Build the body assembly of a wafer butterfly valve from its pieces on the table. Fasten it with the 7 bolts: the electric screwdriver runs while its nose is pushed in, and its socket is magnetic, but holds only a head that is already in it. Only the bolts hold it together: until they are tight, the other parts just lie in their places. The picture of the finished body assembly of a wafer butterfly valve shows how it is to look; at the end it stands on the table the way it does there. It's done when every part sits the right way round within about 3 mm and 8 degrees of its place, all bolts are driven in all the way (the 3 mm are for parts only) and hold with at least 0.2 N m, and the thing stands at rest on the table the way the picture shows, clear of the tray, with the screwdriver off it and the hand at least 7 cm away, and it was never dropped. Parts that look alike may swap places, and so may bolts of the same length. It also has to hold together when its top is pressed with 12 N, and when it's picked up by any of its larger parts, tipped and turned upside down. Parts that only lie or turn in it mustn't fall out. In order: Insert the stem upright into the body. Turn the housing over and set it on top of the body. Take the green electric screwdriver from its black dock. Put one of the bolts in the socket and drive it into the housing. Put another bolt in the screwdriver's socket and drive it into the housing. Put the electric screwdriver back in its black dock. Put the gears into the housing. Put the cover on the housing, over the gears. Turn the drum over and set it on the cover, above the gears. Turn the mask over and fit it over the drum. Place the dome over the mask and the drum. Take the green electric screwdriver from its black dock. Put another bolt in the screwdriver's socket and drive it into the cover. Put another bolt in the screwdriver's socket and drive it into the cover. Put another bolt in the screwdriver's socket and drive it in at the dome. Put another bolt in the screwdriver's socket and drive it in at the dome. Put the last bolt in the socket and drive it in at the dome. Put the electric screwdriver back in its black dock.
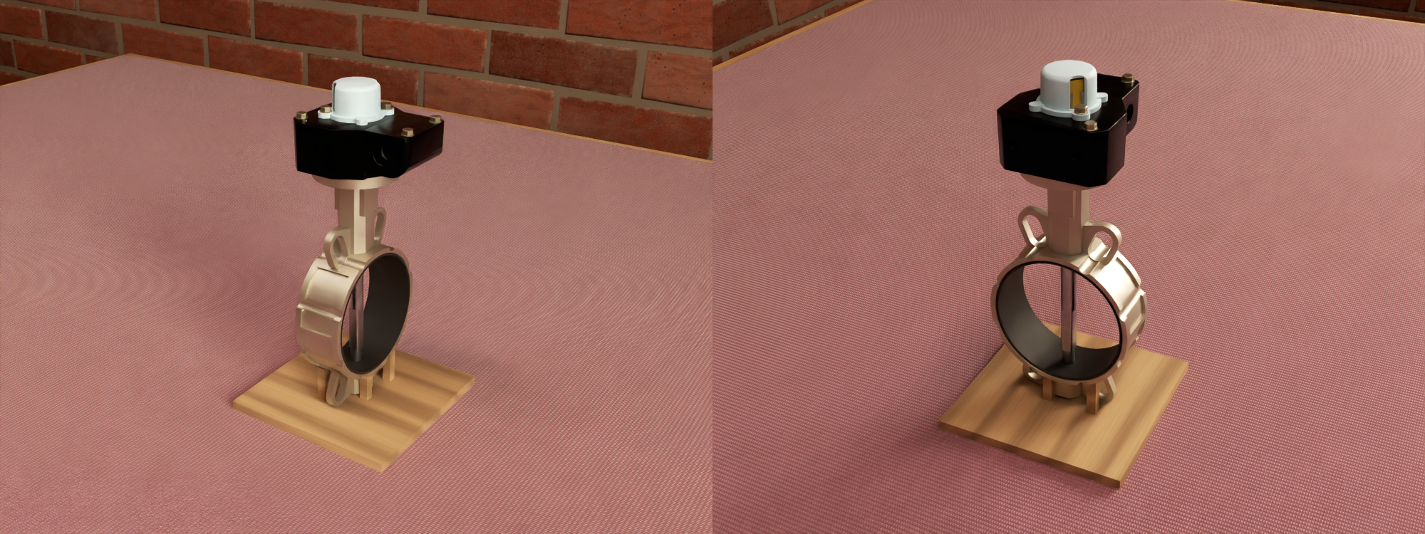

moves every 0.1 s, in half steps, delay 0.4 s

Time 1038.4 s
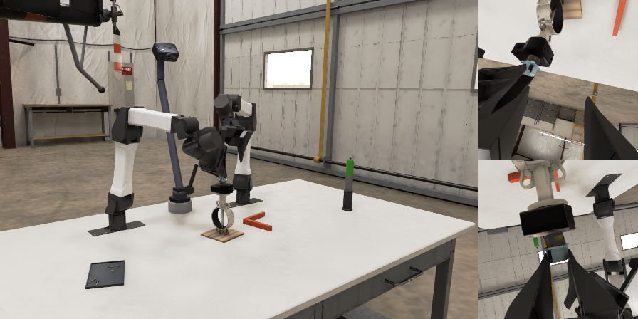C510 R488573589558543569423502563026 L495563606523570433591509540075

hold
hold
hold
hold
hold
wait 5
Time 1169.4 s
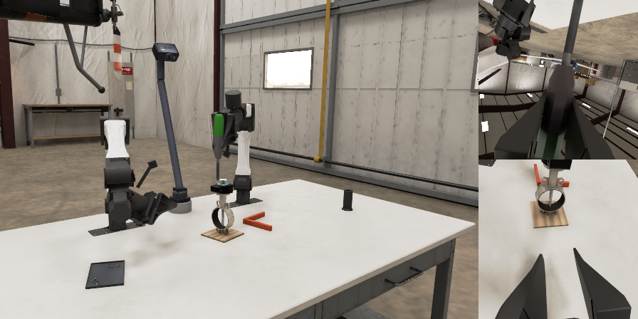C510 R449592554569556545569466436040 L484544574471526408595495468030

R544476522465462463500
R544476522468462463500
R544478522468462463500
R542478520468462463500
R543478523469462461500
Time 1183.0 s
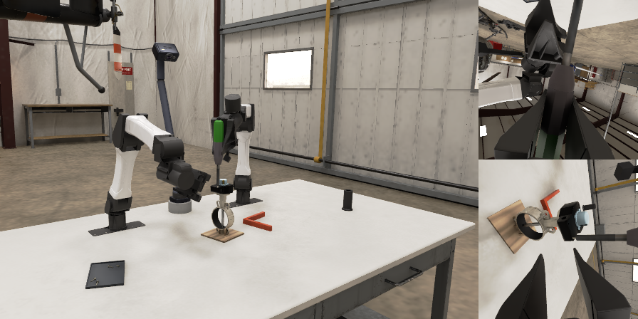C510 R471580569564548561539412528040 L483550572471530409595495468030

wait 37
L497468488
L500458490483500502500
L502444494480500502500
L505442494478498503500
L506444495
L508446493480498502500
L508450493
L509452492
L509454492482498501500
hold
hold
L509454492
hold
hold
hold
hold
hold
hold
hold
hold
hold
hold
hold
hold
hold
hold
hold
hold
hold
hold
hold
L509454492
hold
hold
hold
hold
hold
hold
hold
hold
hold
hold
hold
hold
hold
hold
hold
hold
hold
hold
hold
hold
L508448493480498502500
L506434499476500502500
L505426504475500503500
L506428505
L506430505
L508432503476498502500
L510434503
L510436503
hold
L510438503
hold
hold
hold
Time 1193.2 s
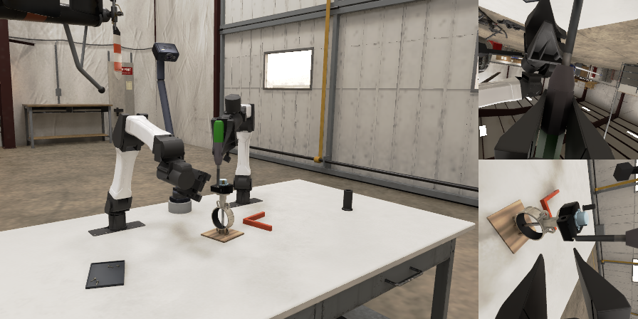C510 R471580569564548561538412529040 L484549572471529409595495468030

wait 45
R506498502505498496460
R502492507504500495500 L506442502479498501500
R499486514501504493500 L502452504481500498500
R495478529497508485500 L498478509490500497500
R490472545492512478500 L496510515501500496500
R495460559486516466500 L498542522512500494500
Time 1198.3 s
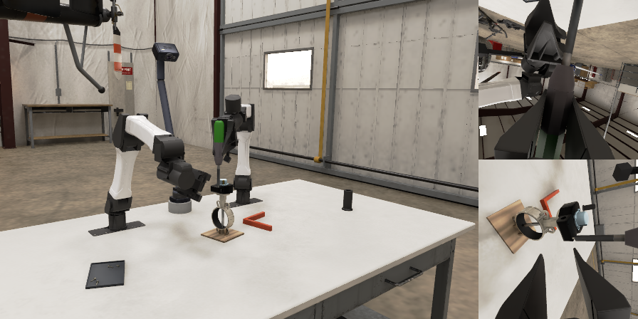C510 R471580569564548561538412529032 L484550572471529409595495468030

R511452561482516458500 L504572528523498493500
R538458549483516456500 L506604535535498491500
R565468528487516462500 L507634543547498491500
R579488509492514471500 L509662553560498488500
R578506495498512480500 L512688565571498487500
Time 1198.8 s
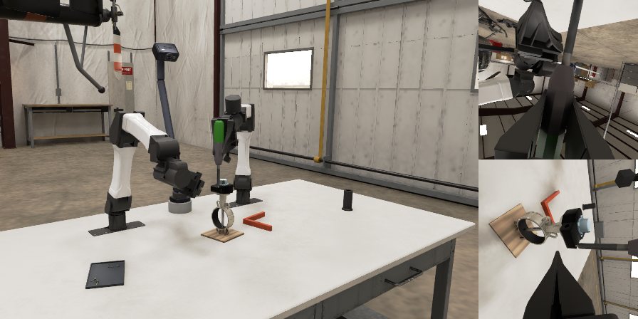C510 R469580574567547557537412529000 L483550573471529409595495468030

R562516492500510487500 L513694568574498486500
R543522493 L514694569
R531526493501508498500
R521528496 L514686567
R512530497501506506500
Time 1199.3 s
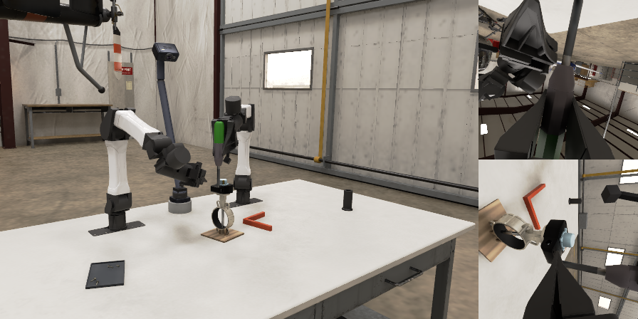C510 R475577581578538550523409534000 L483551573471529409595495468030

R510538497500506510500
R505546496499508514500
R502556494501508518500
R498564493500510523500
R495574491500510526500 L515686565
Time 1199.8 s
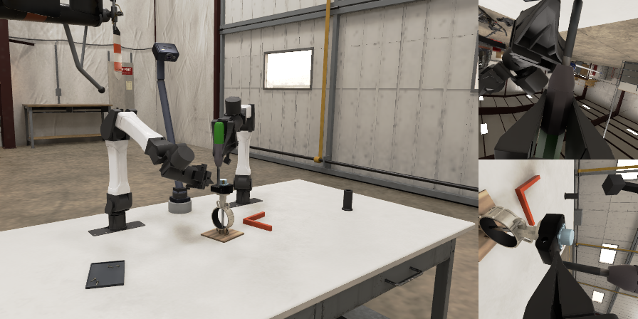C510 R480578581581535547520408533000 L483552573471530409595495468030

R495576491499512527500
hold
hold
hold
hold
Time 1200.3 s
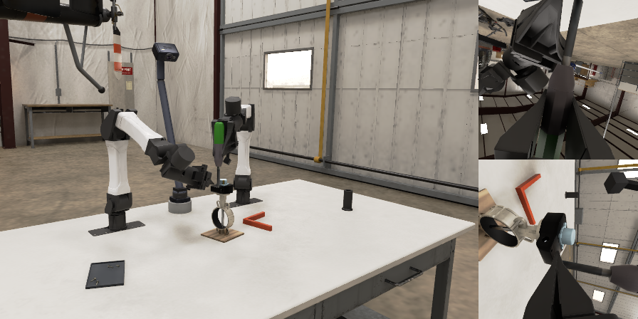C510 R480579581581535546521408534000 L483552573471530409595495468030

hold
hold
L512684565
hold
hold
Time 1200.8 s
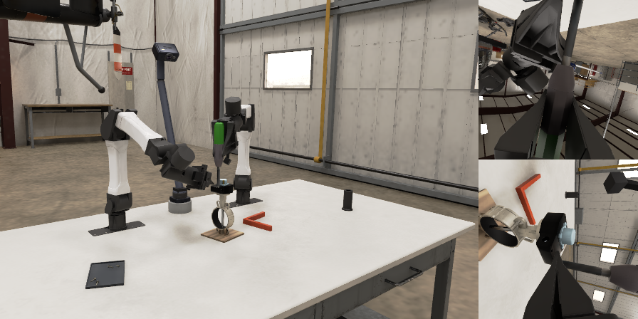C510 R480579581581536546521408534000 L483553573471530409595495468030

L512684565
L513684568
hold
L513684568
L513684568
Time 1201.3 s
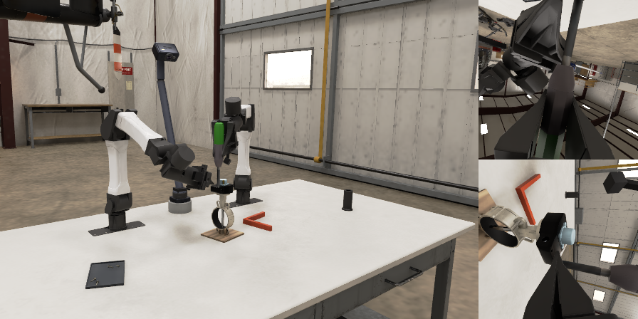C510 R480579581581536546521408533000 L483553573471530409595495468030

hold
L513686568
hold
L514686569
hold
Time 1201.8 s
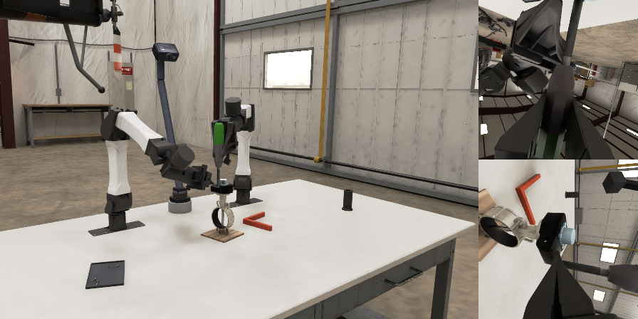C510 R480579581581536546521408533000 L483553573471530409595495468030

R493574492
hold
hold
hold
hold
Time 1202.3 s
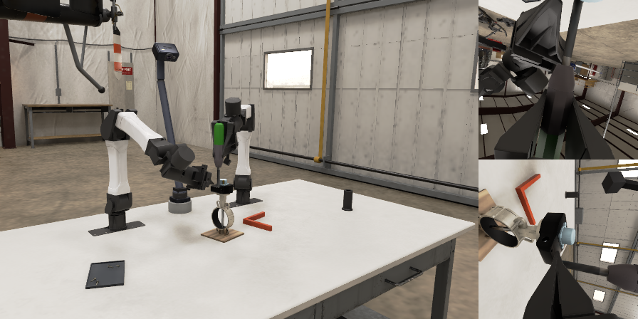C510 R480579581581536546521408533000 L483553573471530409595495468030

hold
hold
hold
hold
hold
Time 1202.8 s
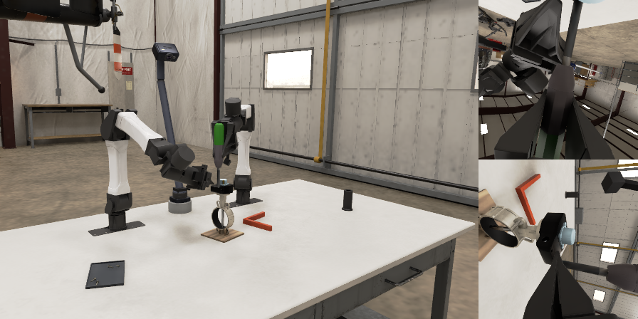C510 R480579581581536546521408533000 L483553573471530409595495468030

hold
hold
hold
hold
hold
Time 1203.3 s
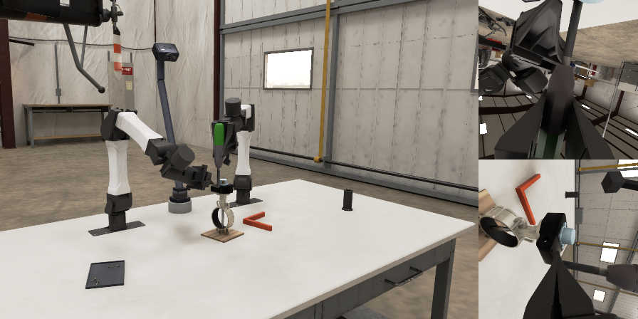C510 R480579581581536546521408533000 L483553573471530409595495468030

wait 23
L513664558565498488500
L512626537553498491500
L510594523542498492500
L509566515532498492500
L507546508523500493500
L506524502512500494500
L504488495498500496500
L501446486483500499500
L499404489469502501500
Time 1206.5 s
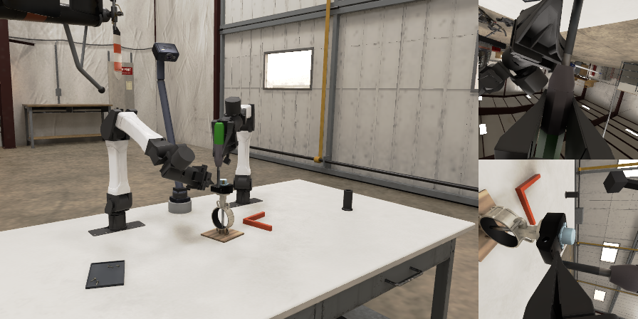C510 R480579581581536546522408533000 L483552573471529409595495469030

L496364499456502504500
L495340506449502506500
L495326509445502505500
L497314510441502507500
L499304512438502508500
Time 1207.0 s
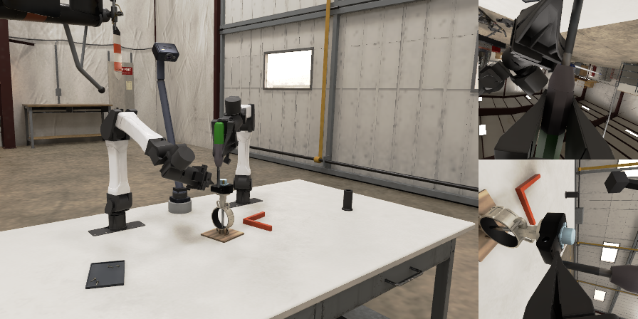C510 R480579581581536546522408533000 L484551573471529409595495469030

L500292513434502507500
L500280513430502509500
L501276516
L499276514428502508500
hold
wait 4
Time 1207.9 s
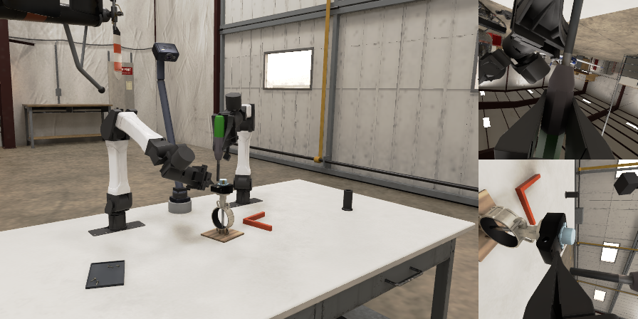C510 R480579581581536546522408533000 L484542573471520406595493469030

hold
hold
hold
hold
hold
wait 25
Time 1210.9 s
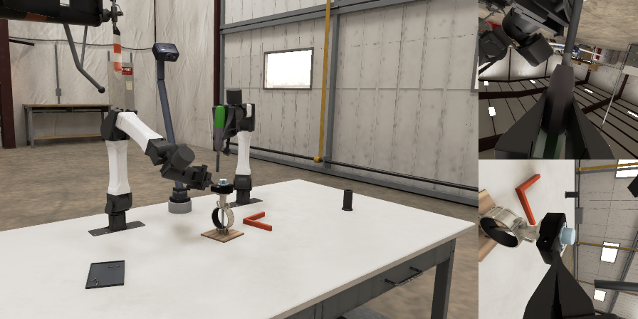C510 R480579581581536546522408533000 L484537573471514405595492470030

hold
hold
hold
hold
hold
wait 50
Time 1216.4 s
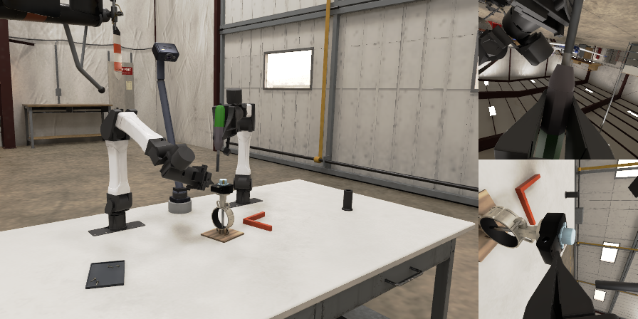C510 R480579581581535546522408533000 L484536573471513405595492470030

hold
hold
hold
hold
hold
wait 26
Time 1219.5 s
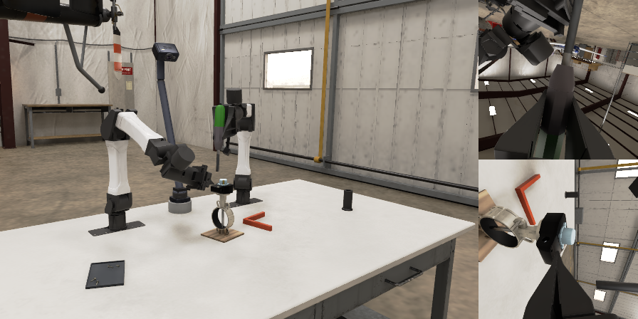C510 R480579581581535546521408533000 L484536573471513405595492470030

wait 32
R493550492496508518500
R496510495495502506500
R494480495496500499500
R486462495496498495500
R479452488498500496500
R472446481497504498500
R463454466496510502500
R457472454494520511500
R451498449497528520523
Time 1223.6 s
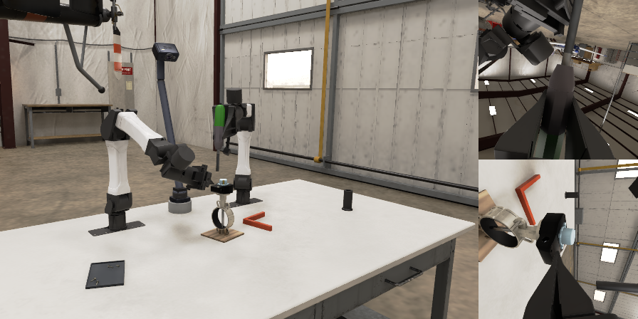C510 R480578581581535547521408533000 L484536573471513405595492470030

R448528449504534531500
R445548447506540538500
R441560442508544542500
R438574437512546547500
R436584432515548549500
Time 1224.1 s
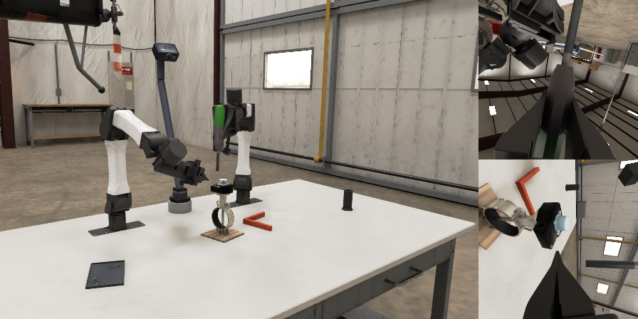C510 R475574574583538540526409531002 L484536573471513405595492470030

R441582423515548549500
R447574415513548548500
R452572412512548547500 L496400505468502505500
R452568409512548547500 L492420497475500506500
R450558408510548546500 L484436485481500511500
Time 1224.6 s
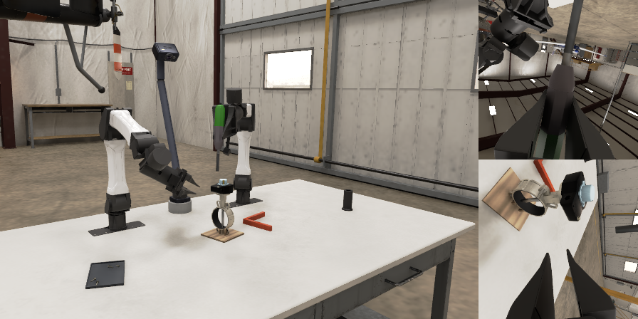C510 R467581563582552523549415520023 L484536573471513405595492470030

R448552407507548543500 L475444470486498517500
R444552409508548545500 L461454449489496527500
R439556412510548546500 L444464426492496537500
R435558414511548544500 L430480410496494545500
R428560416511548544500 L419492402498490552500
